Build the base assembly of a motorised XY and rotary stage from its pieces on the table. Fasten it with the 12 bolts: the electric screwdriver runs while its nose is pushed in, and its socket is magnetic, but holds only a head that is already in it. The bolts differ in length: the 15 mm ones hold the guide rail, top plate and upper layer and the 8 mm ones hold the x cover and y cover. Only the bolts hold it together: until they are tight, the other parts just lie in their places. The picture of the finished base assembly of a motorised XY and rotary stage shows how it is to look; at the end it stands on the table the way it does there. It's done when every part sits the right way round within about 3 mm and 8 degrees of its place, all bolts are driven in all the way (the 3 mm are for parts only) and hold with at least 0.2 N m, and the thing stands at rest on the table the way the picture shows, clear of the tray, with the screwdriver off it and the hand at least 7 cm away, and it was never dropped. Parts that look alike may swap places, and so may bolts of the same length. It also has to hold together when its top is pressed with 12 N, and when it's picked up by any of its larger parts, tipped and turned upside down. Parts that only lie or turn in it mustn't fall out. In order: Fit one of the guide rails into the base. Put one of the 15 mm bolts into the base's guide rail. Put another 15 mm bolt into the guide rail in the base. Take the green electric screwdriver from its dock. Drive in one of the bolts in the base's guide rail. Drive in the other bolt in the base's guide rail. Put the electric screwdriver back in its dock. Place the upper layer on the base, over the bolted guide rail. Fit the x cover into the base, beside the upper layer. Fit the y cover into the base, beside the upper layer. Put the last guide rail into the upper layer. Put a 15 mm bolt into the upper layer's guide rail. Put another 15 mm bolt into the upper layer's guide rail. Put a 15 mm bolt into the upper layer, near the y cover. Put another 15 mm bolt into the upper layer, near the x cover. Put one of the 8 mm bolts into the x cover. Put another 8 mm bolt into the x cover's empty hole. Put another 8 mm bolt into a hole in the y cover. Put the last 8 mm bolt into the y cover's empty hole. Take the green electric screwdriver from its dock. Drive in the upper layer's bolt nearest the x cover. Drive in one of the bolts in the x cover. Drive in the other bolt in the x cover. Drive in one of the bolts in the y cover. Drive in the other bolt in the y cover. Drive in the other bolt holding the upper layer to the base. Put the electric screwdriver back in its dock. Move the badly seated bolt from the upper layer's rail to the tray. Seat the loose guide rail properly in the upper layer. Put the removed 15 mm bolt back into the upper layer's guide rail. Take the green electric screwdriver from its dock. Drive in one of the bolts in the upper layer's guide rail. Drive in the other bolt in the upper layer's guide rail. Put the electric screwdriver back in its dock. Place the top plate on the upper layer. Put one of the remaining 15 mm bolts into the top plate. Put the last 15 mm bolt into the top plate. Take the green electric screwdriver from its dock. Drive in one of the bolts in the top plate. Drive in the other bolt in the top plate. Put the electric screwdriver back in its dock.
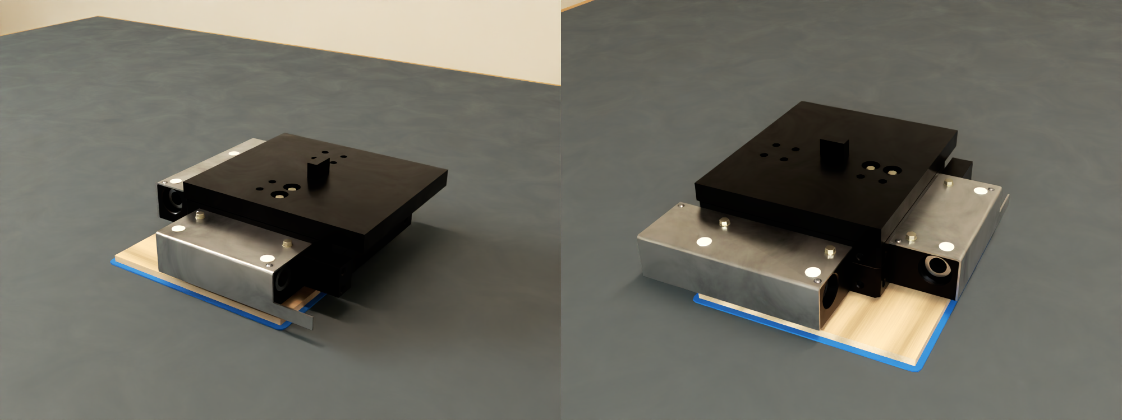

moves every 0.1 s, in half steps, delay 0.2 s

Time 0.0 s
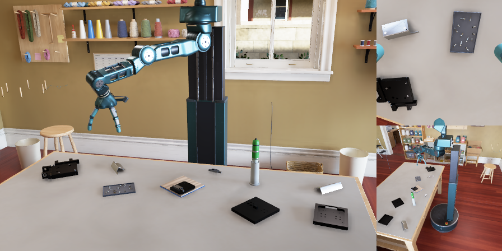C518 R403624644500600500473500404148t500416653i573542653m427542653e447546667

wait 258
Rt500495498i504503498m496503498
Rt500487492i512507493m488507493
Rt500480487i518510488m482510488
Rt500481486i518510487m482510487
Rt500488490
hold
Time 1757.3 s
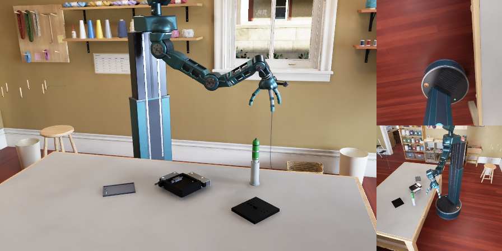C518 R604620712501600502419502442148t500409648i579545648m421545649e532588723

R500498511 B457496586
R498498507 B457496585
R499498498 B458497581
R498500490 B460497579
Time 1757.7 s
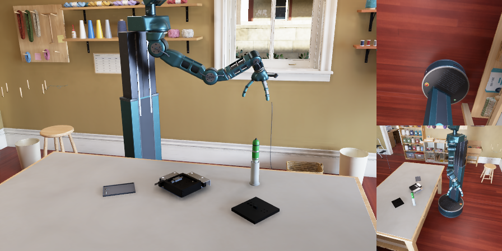C518 R602620770500600503438502422148t500409648i579545648m421545649e530588760

R499500484500502500500 B462497576
R501500481500504500500 B465497571
R503500474 B468498563
R505500465502506499500 B472498556
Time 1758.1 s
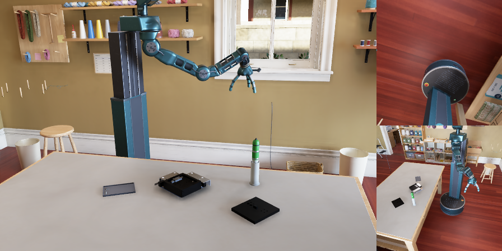C518 R587620815500600503457502410148t500409648i579545648m421545649e519588790

R508500457502508499500 B475498548
R510500457500508500500 B480499540
R514502453500508500500 B484499530
R515502451500508500500 B490499521
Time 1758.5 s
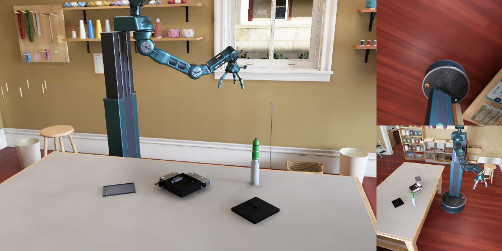C518 R571620841500600503469503405148t500409648i579545648m421545649e507589807

R517502449500508502500 B495499512
R516500450500508502500 B501499504
R515500454500508500500 B508499501
R509502467500506500500 B518499501
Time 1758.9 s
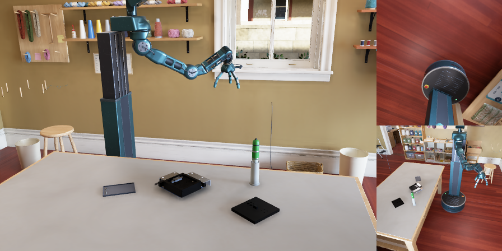C518 R566620843500600503469503405148t500409648i579545648m421545649e502589809

B527499503
B536500505
R505504505 B543500507
R504502507 B551500505
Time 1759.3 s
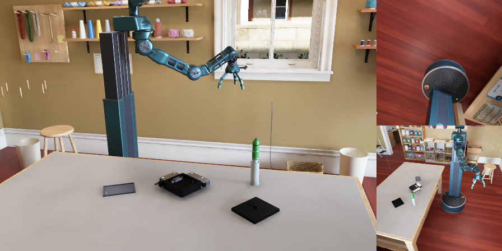C518 R573620833500600503464503407148t500409648i579545648m421545649e509590803

R502500502 B557500503
B563500504
R503502495 B568500504
B571501503
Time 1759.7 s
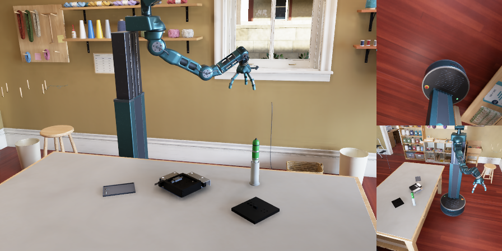C518 R593620829500600503465503406148t500409648i579545648m421545649e528590799

B573501503
R502500500 B575501502
R502500498 B575501501
R501500496 B574501500
